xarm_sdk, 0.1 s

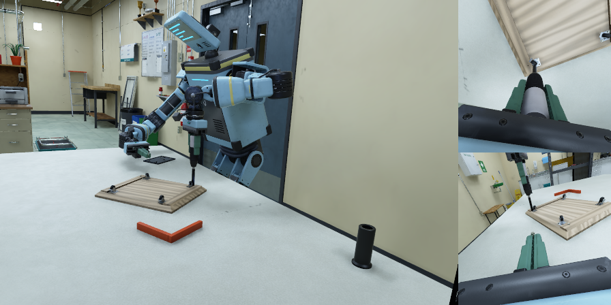R 450 90 80, -17 97 -16, 99 17 0, 2. L 384 407 161, -1 1 -100, 1 -100 -1, 31. Base. Camera 966 1506 419, -55 -81 -20, -83 55 6
right.set_servo_cartesian([450.4, 89.5, 79.6, 178.9, -80.9, 100.9])
right.set_gripper_position(12)
left.set_servo_cartesian([383.6, 407.4, 161.2, -179.5, 0.7, 0.5])
left.set_gripper_position(241)
base.move(0.0, 0.0, 0.0)

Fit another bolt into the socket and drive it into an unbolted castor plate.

right.set_servo_cartesian([451.4, 90.2, 79.1, 179.3, -80.8, 100.5])
right.set_gripper_position(0)
left.set_servo_cartesian([383.3, 407.7, 152.2, -179.9, 0.6, -0.1])
left.set_gripper_position(3)
base.move(-0.1, 0.0, 0.0)
